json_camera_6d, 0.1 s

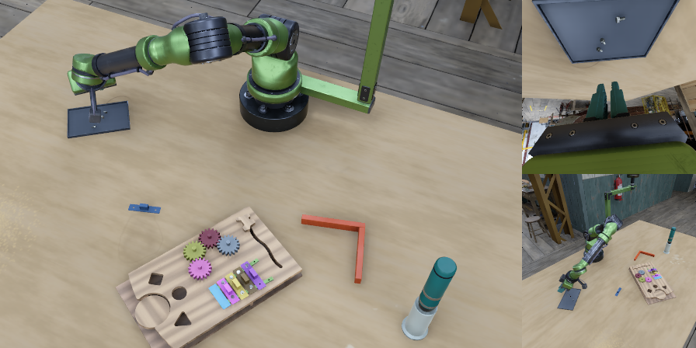R -397 -213 1352, -22 -1 98, -94 27 -21, 12. Camera 993, 0 -63 -78
{"arm": {"position": [-0.397, -0.213, 1.352], "rotation": [0.266, 0.962, 0.067, -0.939, 0.274, -0.210], "gripper": 0.012}}

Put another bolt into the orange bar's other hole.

{"arm": {"position": [-0.401, -0.211, 1.351], "rotation": [0.295, 0.930, 0.220, -0.892, 0.351, -0.285], "gripper": 0.012}}
